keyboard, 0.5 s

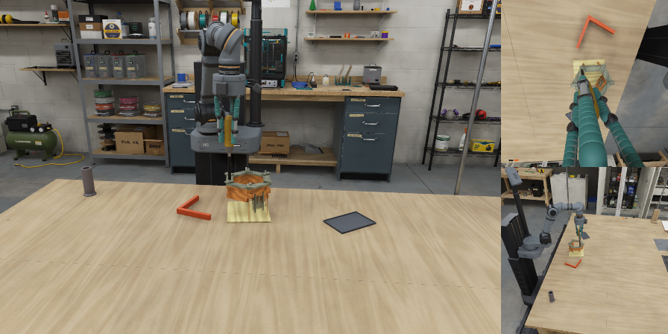R -68 311 1161, -2 100 -1, -68 -1 73, 32. Base. Camera 595, 0 33 94, 100 0 0

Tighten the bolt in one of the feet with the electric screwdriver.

> f6 s1 x12
